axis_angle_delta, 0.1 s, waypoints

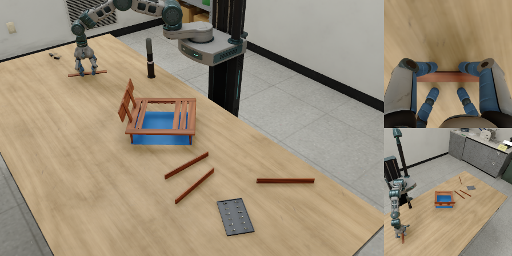R 627 -356 778, -1 0 -100, 31 -95 0, 66, tips 0 -43 157, 43 0 157, 0 42 157, -42 0 157. Base. Camera 1350 1422 1746, -52 -60 -61, -76 65 0

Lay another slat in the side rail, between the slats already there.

position: 0.0 0.0 -0.5; gripper: 6.7; thumb: 0.0 0.1 0.0; index: -0.2 0.0 0.0; middle: 0.0 -0.1 0.0; ring: 0.1 0.0 0.0
base: 0.1 0.0 0.0
